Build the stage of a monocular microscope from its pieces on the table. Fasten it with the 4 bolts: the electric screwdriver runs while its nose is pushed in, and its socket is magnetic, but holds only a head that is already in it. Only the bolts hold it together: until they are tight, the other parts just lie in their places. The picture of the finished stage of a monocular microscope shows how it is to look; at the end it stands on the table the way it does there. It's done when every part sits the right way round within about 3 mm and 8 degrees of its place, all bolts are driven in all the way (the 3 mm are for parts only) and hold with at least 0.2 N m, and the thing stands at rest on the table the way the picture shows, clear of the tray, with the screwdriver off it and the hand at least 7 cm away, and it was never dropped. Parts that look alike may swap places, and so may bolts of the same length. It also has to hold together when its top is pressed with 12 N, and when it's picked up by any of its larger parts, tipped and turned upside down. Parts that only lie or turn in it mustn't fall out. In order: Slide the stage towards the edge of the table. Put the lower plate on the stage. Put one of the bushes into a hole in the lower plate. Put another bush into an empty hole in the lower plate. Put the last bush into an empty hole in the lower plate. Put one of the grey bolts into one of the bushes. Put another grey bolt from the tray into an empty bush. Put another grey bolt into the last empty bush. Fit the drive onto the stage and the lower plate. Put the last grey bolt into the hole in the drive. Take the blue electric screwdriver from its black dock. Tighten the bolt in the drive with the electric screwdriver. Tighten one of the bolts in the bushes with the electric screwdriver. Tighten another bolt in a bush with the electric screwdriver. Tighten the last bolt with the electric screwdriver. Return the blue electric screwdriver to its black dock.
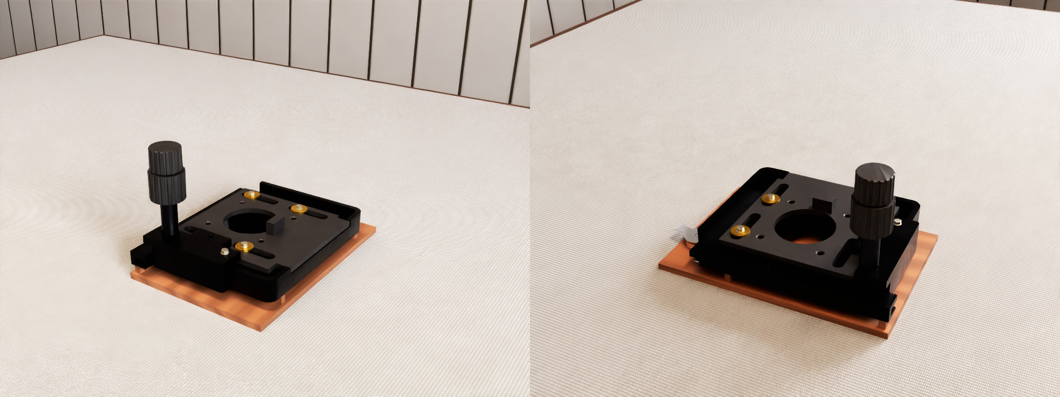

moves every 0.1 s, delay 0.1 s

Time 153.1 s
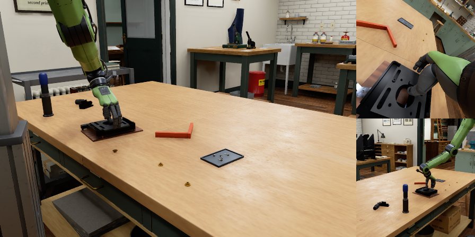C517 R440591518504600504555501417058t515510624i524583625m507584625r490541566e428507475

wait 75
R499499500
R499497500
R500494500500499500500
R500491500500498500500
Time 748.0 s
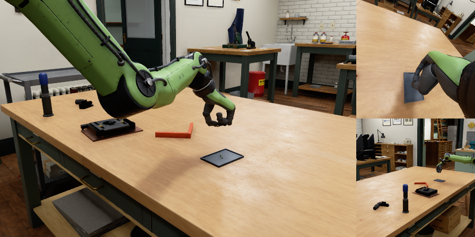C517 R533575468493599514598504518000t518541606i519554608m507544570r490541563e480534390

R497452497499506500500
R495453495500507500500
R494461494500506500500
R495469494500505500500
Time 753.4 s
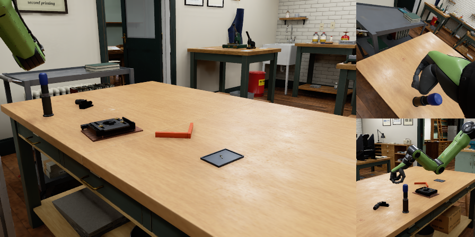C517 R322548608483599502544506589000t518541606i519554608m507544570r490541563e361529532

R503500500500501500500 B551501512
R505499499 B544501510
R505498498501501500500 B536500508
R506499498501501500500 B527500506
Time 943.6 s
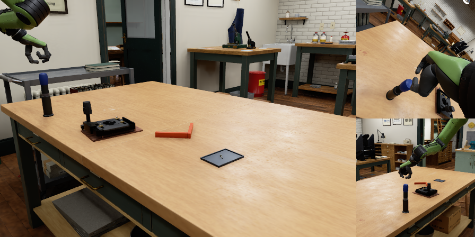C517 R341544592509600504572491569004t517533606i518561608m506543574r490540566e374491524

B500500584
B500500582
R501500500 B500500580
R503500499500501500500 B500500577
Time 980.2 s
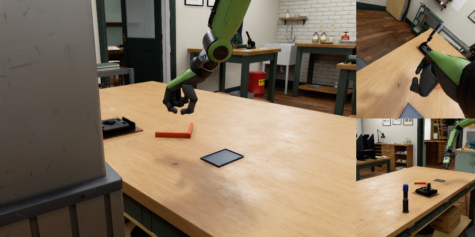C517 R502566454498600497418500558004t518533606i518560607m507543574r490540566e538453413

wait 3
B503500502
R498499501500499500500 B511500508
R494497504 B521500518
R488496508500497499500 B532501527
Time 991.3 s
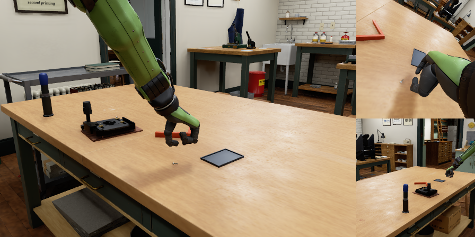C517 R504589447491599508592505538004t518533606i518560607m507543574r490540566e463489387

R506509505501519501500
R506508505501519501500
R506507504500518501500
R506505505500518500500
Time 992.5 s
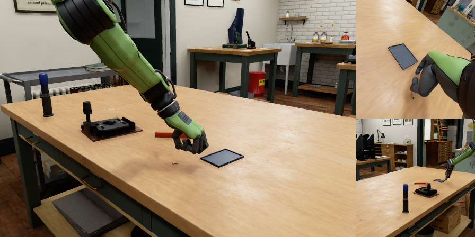C517 R511596453500599516590506458004t518533606i518560607m507543574r490540566e457501407

R501500502500519499500
R500499501500519499500
R498499501499518499500
R496500500499518499500
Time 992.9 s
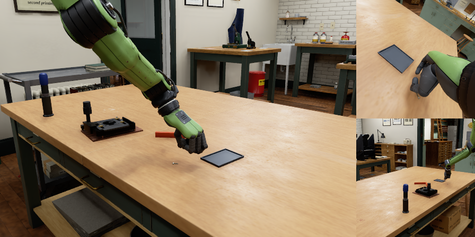C517 R511596453507599514574505432004t518533606i518560607m507543574r490540566e456503414

R493501500499518499500
R490503499499519499500
R487504497499519499500
R482506497498518499500
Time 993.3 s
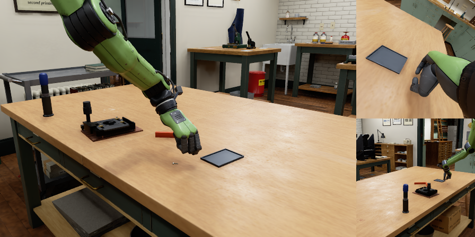C517 R508597453512599511555503417004t518533606i518560607m507543574r490540566e454505421

R479507496498517500500
R478508496498515500500
R481507496498511500500
R486506498498507501500
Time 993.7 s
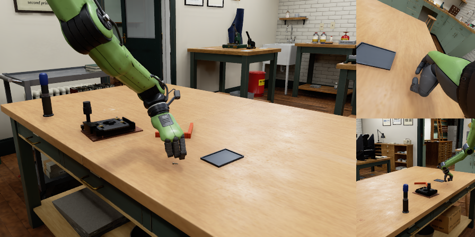C517 R498600451515599505533499406004t518533606i518560607m507543574r490540566e450508426

R491504499499504501500
hold
hold
hold
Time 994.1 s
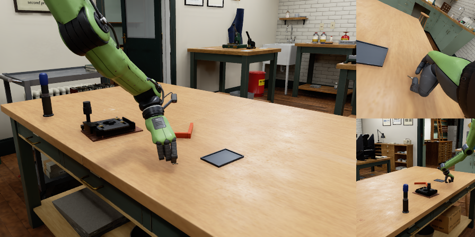C517 R496601451514599503530499404004t518533606i518560607m507543574r490540566e449508427

hold
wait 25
R500500500500501499500i500501500
R502502501500504499500
R503504502500505499500
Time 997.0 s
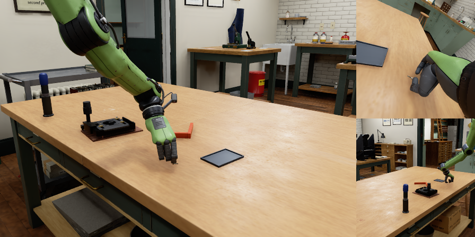C517 R496602451515599503527499404004t518533606i518561607m507543574r490540566e449508428

R502504502
R502504501500502500500
R502504501
R503504501500501501500
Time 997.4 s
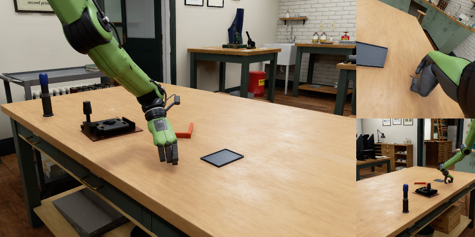C517 R498603451515599502523499403004t518533606i518561607m507543574r490540566e449507433

R503504502
R502504502500501501500
hold
R500501500
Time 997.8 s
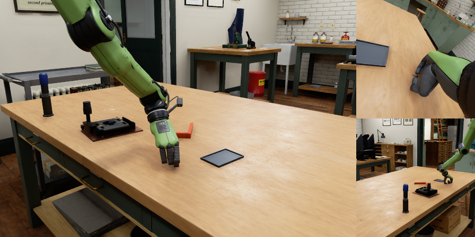C517 R498605452514599502522499403004t518533606i518561607m507543574r490540566e450506438

R500501499
R500502500
R500502501500500500500
hold
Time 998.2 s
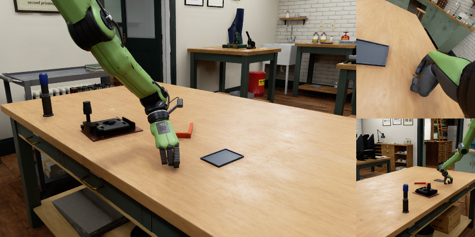C517 R498606452513599503522500403004t518533606i518561607m507543574r490540566e450506439

R499501500500500500500
Ri500500501
R499502499t500499501
R500503499500501501500
R500500500500500500500
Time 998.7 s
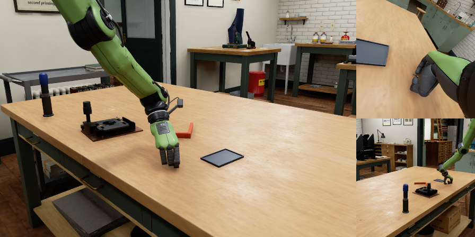C517 R498606452513599503522500402004t518533606i518561607m507543574r490540566e450506440

hold
Ri499500501
hold
hold
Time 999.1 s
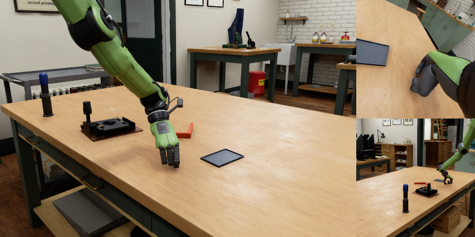C517 R498606452514599503522500403005t518533606i518561608m507543574r490540566e450506439

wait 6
Ri499501501
hold
Rt499500501
Rt500501500i500499500
Rt500503499i500497499m500500499r500500499
R499502500499501501500t501505498i501495498m500500497r500500497
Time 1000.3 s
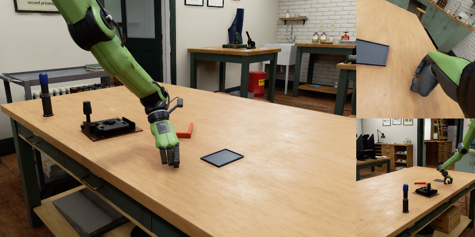C517 R498606452514599503522500403003t517533606i518560608m507543574r490540566e450506439

hold
Rm500500497r500500497
Ri500498500m500500497r500500497
Rt500501500m500500497
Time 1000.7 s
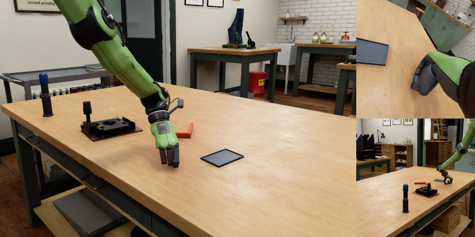C517 R498606452513599502521499402000t518538605i519556606m507543570r490540562e450506441

Rt500502500i500498500m500500497r500500497
Ri500498500m500500497r500501497
Rt500503500m500500497
Ri501498499m500500497r500501497
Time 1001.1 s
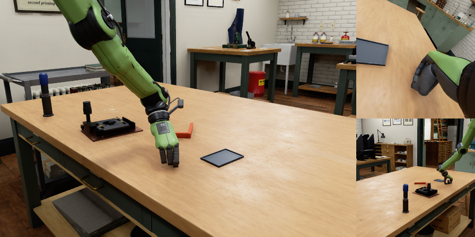C517 R498606452513599502521499402000t518539605i519555606m507544566r490541558e450506441

Rm500500497r500501498
Ri500497499m500501498
Ri500498500r500501500
Rt500502499m500501500
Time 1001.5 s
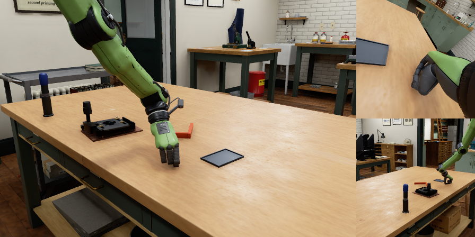C517 R498606452513599502521499402000t518540605i519554606m507544563r490542557e450506441

Rr500501500
hold
Rm500500501
Rr500499501
R500501499
Rt500503499i500497499
Rt500502500i500498500r500501499
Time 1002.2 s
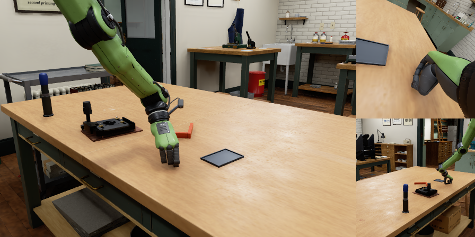C517 R498606452513599502521499402000t518540605i519553606m507545564r490542557e450506441

R500499499t500501500i500499500r500501500
R500497499500499499500m500500501
R501496500m500500502r500499502
R501495500500499499500m500499503r500499502
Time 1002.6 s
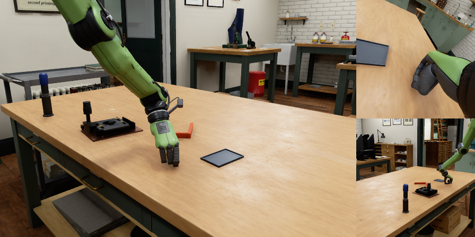C517 R498605452513599502522499403000t518540605i519554607m507545565r490543558e450506438

R500496500i500500501r500499503
R499498500t499500500m500499503
Rr500499502
Rm500500502r500499502
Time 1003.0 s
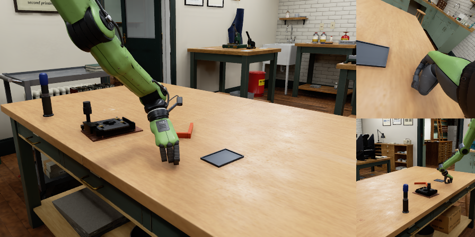C517 R498604452514599502523499403000t518540605i519554608m507543568r490541561e450507436

hold
Rm499500501
Rm499500501r500500501
Rt500500501
Rm500500501
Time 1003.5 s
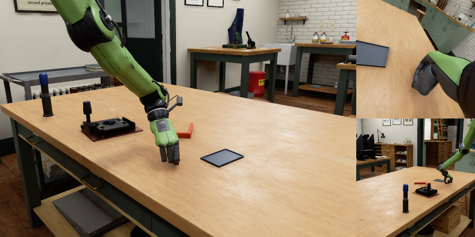C517 R498604452514599502523499403000t517540605i519554608m506543570r490541563e450507436

R500500500
hold
hold
hold
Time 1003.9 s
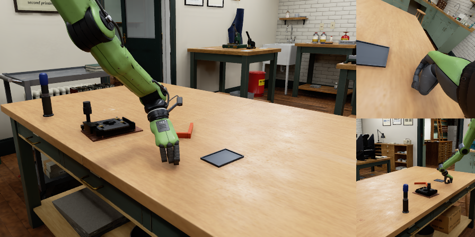C517 R498604452514599502523499403000t517540606i519554608m506543570r490541563e450507436

hold
hold
hold
hold
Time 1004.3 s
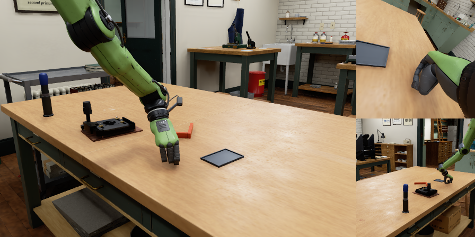C517 R498604452514599502523499403000t517540606i519554608m506543570r490541563e450507436

hold
hold
hold
hold
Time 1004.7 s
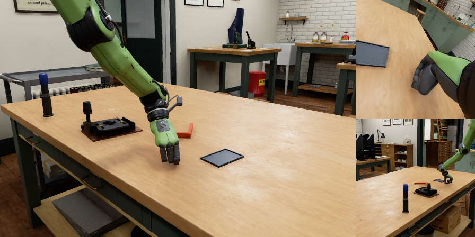C517 R498604452514599502523499403000t517540606i519554608m506543570r490541563e450507436

hold
hold
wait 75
R500499500
R500497500500499500500
